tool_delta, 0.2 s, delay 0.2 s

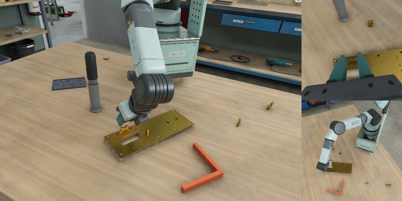R -63 431 572, -37 78 50, 80 0 59, 30. Camera 506, 2 53 85, 100 -4 0

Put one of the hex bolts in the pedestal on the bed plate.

R578508509508506491488
